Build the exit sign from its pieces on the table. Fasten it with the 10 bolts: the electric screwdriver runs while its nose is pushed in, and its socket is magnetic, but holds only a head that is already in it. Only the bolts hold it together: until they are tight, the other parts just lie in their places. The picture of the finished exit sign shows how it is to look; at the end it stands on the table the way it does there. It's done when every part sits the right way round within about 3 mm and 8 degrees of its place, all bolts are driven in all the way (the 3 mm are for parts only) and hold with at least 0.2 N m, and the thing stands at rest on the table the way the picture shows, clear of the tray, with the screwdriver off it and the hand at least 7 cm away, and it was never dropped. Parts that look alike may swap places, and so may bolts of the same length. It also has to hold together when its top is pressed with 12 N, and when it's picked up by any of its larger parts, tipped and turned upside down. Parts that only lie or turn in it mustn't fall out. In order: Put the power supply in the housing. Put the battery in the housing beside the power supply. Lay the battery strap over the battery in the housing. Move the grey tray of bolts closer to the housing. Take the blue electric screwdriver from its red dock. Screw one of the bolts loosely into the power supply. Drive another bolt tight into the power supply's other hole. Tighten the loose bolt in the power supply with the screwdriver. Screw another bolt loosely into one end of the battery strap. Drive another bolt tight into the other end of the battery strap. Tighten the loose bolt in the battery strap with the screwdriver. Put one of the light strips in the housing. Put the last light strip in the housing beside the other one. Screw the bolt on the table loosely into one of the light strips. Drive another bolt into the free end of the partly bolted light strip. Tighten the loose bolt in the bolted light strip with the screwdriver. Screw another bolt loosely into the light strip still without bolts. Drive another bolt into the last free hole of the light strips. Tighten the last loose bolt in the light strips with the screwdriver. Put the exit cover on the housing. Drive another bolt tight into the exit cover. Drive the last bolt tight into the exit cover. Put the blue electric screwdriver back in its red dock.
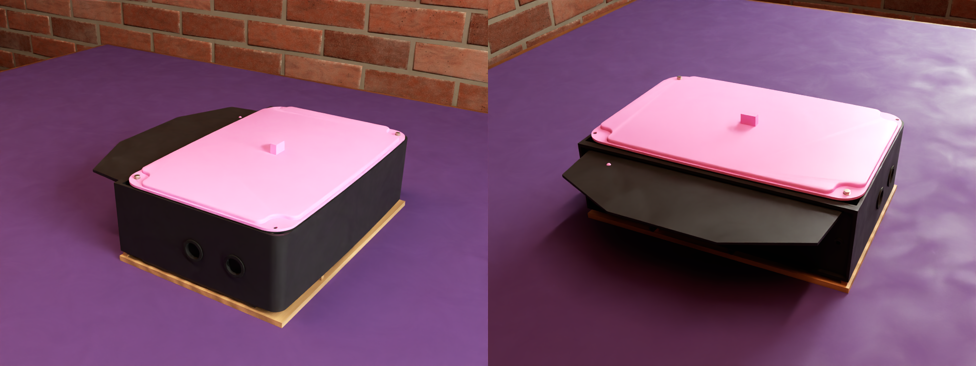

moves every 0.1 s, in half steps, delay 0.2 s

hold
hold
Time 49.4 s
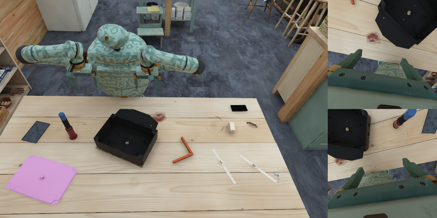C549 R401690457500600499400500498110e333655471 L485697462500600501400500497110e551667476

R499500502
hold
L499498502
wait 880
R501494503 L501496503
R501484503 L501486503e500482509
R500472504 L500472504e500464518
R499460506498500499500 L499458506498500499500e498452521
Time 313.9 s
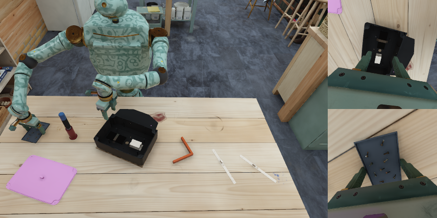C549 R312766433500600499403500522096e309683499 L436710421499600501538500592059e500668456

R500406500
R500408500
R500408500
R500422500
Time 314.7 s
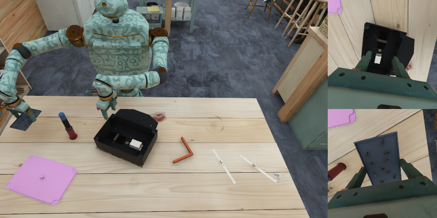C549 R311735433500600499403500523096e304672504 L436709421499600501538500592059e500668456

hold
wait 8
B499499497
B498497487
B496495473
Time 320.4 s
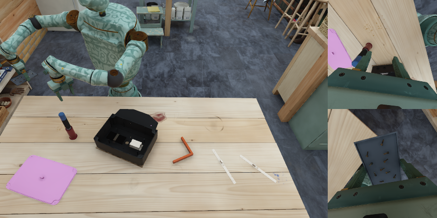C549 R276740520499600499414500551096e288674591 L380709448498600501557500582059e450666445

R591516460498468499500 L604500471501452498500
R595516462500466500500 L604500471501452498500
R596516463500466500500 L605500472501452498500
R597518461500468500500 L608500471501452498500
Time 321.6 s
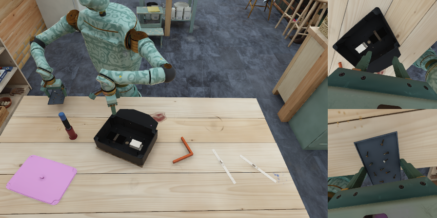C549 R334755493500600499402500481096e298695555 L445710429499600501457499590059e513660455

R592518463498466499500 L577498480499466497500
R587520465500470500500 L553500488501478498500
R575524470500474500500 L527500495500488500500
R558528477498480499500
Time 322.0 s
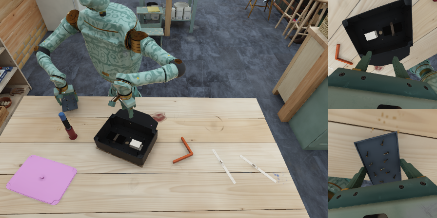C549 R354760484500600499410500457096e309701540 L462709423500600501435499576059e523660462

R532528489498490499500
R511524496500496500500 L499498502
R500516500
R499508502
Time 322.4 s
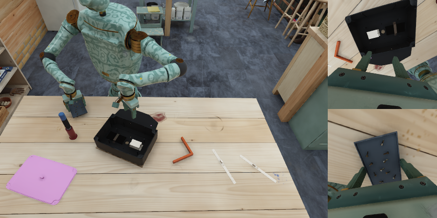C549 R362768481500600499414500448096e316706536 L463709423499600501433499575059e524660463

R499502502
R500498500
hold
hold
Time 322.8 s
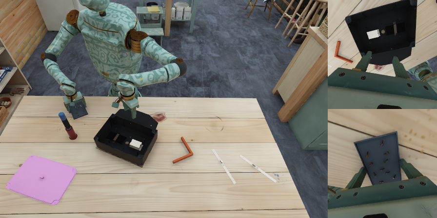C549 R362770481500600499414500448096e317707536 L463710423499600501433499575059e524660463

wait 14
R499494502500500500514
R499500502
hold
hold
hold
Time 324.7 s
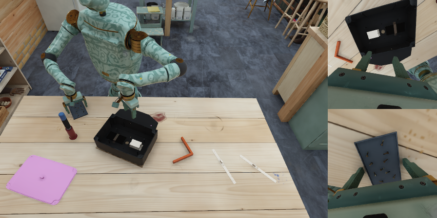C549 R362770481501600499414500448110e317707536 L463709423499600501433499575059e524660463

R501490503
R499472502
R500450500
R500430500
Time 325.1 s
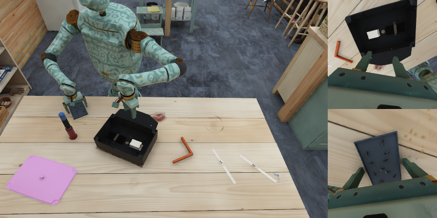C549 R362768481500600499414500448110e316706536 L463710423499600501433499575059e524660463

R499414502
R501404503
R501402503e480444477
R501404503
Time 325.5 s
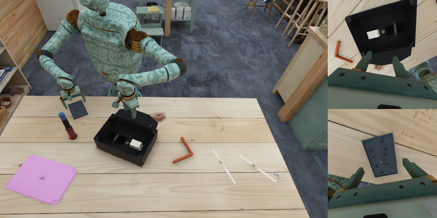C549 R362750481500600499414500448110e311696532 L463709423499600501433499575059e524660463

R500404500
R498402499
R500400500
R502402501e495426484
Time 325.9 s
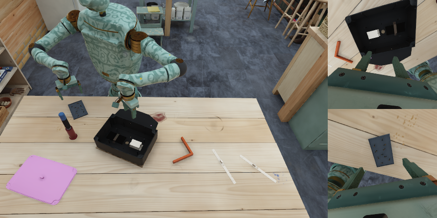C549 R362728481500600499414500448110e307681528 L463709423499600501433499575059e524660463

R502414501
R502434501
R501462503
R499484502500500500500
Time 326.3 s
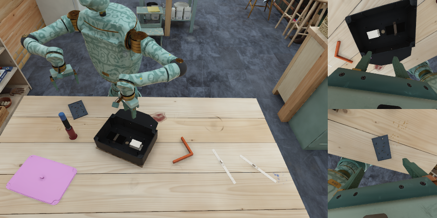C549 R362712481500600499414500448110e306667525 L463709423499600501433499575059e524660463

R500496500
hold
hold
hold
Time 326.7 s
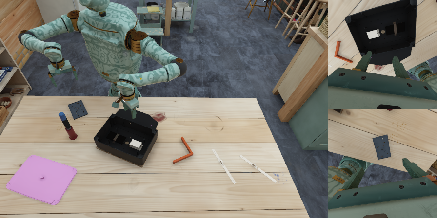C549 R362708481501600499414500448110e306665525 L463709423499600501433499575059e524660463

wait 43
R498498504 L497498501
R479498512500506500500 L475498501500504500500
R453500524500514500500 L448498501500510500503
R427500535500520500500e452504561 L421500501500516500500
R409496544500524500500 L403500502498520499500
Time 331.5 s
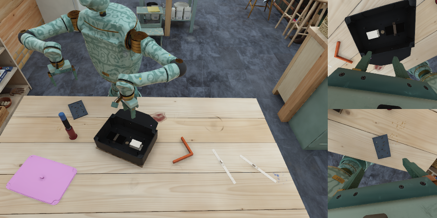C549 R357708484500600499412500453110e303664529 L458709423499600501436499577059e520660460

R403498548500524500500 L397500501498520499495
R403500552500524500500 L396498502500520500494
R406500554502526501500 L396498502500522500500
R406500554502526501500e468502596 L394498502499522502500
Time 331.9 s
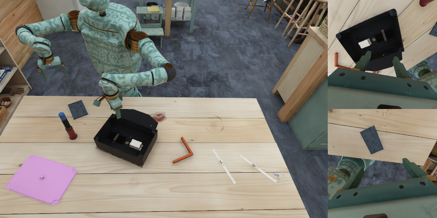C549 R340708493500600498406500467110e291665549 L438710424500600501447500585056e503660449

R403500552502526501500 L395498500499520502500
R401500552502526501500 L397498501499520502500
R402498550500526500500 L397498505499522502500
R404496551500526500500 L396498507499522502497
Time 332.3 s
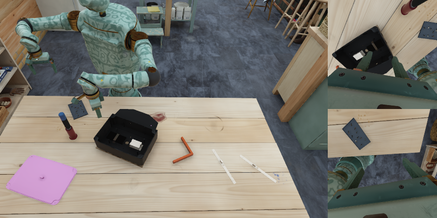C549 R319708504500600499401500487110e286664570 L415710424501600501461499592056e482661442

R403496548502526501500 L396498502499520502507
R405498547502524501500 L395498500499520502500
R421500539499520502500 L396498498497520501500
R444500528499516502500 L402498499497520501500
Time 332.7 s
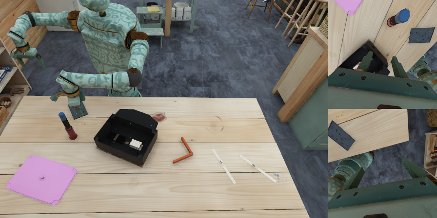C549 R297708515500600499400501506110e286663587 L392709425501600502476499597053e459661442

R470500516 L420498499499518502500
L442498500499512502503
L467498499
L489498499497502501496
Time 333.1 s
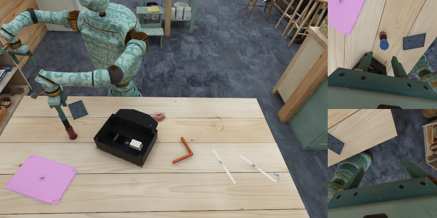C549 R287708521500600499401500515110e287663592 L371709425501600501491499600056e440661448

hold
L503500499499500502500
hold
hold
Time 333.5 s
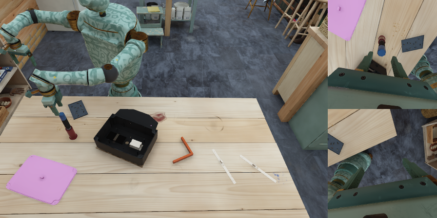C549 R287708521500600499401500515110e287663592 L370709425501600500492500600052e438661448

hold
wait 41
L502498501500506500500
L502502501500524500500
L502506501500544500500
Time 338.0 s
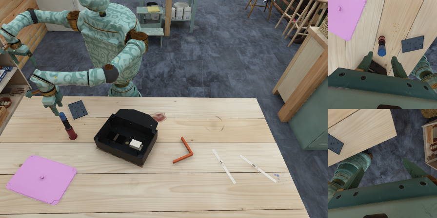C549 R287708521500600499401500515110e287663592 L370709425500600500492500600052e439661448

L500506500500562500500
L500510500500574500500
L500518500500576500500
L500528500500566500500
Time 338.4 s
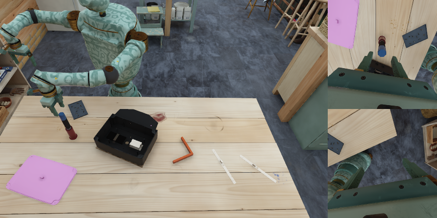C549 R287708521500600499401500515110e287663592 L369711425500600500537500593052e438665448

L500538500500538500500
L501544503
L501546503497502501500
L500544500
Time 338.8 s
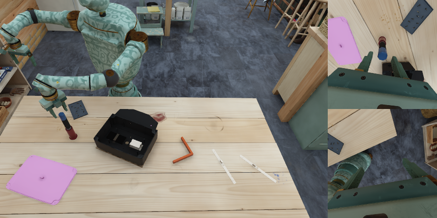C549 R287708521500600499401500515110e287663592 L369719425500600501564499577052e438671449

L501544498
L503544499
L502536501
L501524498500500500460
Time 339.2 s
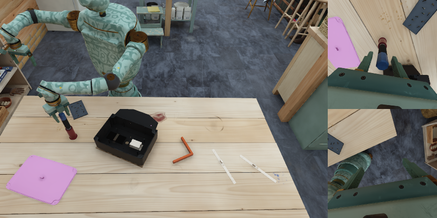C549 R287708521500600499401500515110e287663592 L369729425500600500564500577052e439677450

L500512500500500500460
L502504501500500500462
L500500500
hold
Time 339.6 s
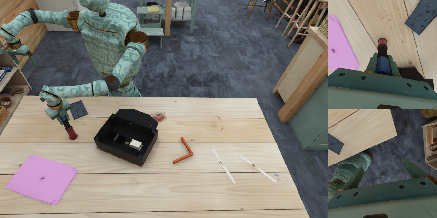C549 R287708521500600499401500515110e287663592 L369732425500600500564500577027e438679451

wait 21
L500492500
L500482500
L500464500
L502452501
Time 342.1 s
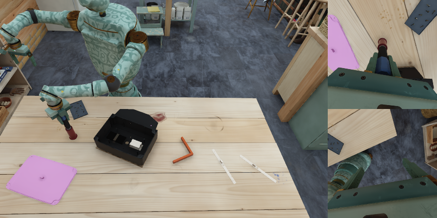C549 R287708521500600499401500515110e287663592 L369731425500600500564500577027e438678450

L500438500
L501430498
L500430500
L500428500
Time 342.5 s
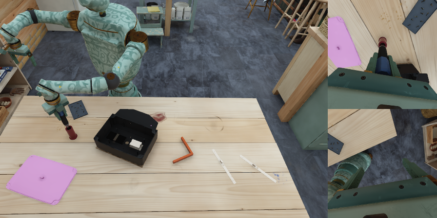C549 R287708521500600499401500515110e287663592 L369719425500600500564500577027e438672449

L500422500
L502420501
L502432501
L500450500
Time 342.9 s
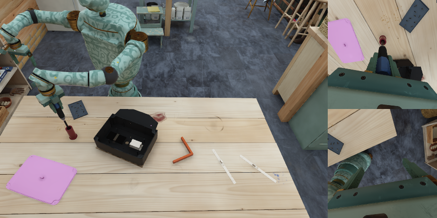C549 R287708521500600499401500515110e287663592 L369701425500600500564500577027e437662449

L499472502
hold
hold
hold
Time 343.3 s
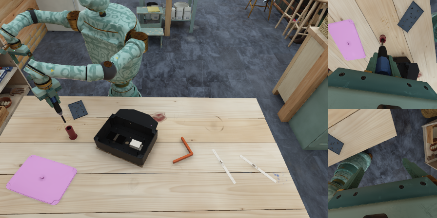C549 R287708521500600499401500515110e287663592 L369696425500600500564500577027e436657449

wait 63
R510500498500498500500
R529506490500490500500
R553514479500482500500
R570520470500474500500
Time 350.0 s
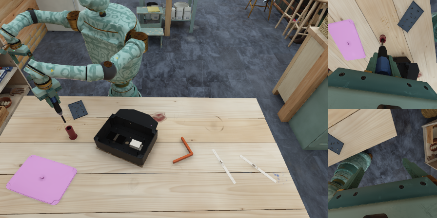C549 R289708520500600499401500514110e287663591 L369696425500600500564500577027e436657449

R581522466500468500500
R586524466500468500500
R587526469500468500500
R585524468500468500500
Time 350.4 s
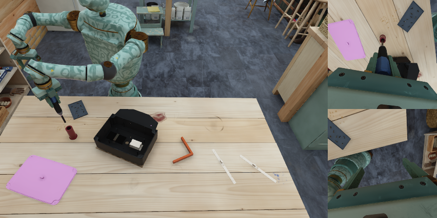C549 R306714512500600499401500490110e286666580 L369696425500600500564500577027e436657449

R584524465500468500500
R585524464499468497500
R585522464499468497500
R584522465498468499500
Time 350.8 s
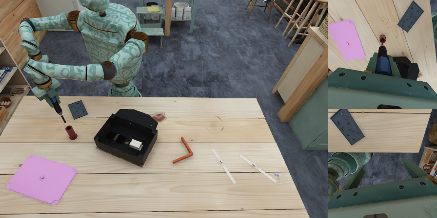C549 R325720504500600499406500466110e287671565 L369696425500600500564500577027e436657449

R584522465500468500500e531530424
R584522465500468500500
R579520467498472499500
R563518475498478499500
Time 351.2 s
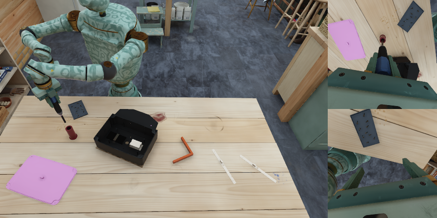C549 R343725496500600500417500444110e294677547 L369696425500600500564500577027e436657449

R541512485498484499500
R518504495
hold
R500498500
